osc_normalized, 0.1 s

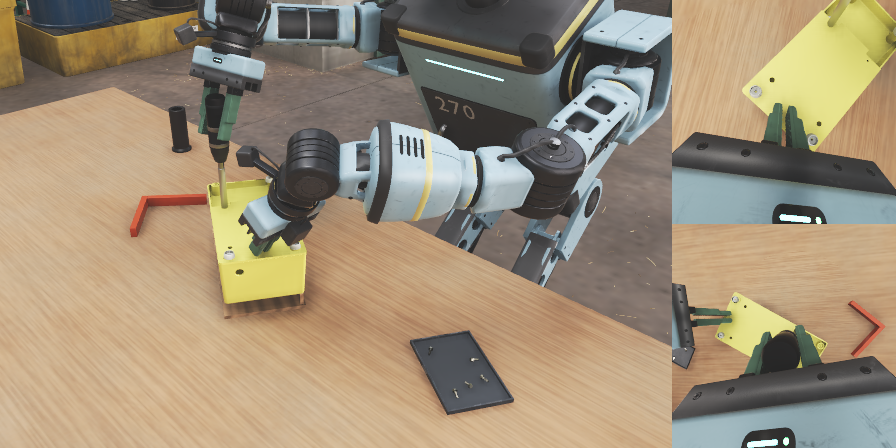R 609 -162 256, 38 5 -92, 16 -99 1, 32. L 650 -8 127, 1 -56 -83, -100 -1 0, 7. Base. Camera 1160 668 656, -61 -61 -51, -71 70 0

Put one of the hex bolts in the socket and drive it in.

[0.000, 0.000, 0.000, 0.000, 0.000, 0.000, 0.99, 0.000, 0.000, 0.000, 0.000, 0.000, 0.000, 0.84, 0.000, 0.000, 0.000]
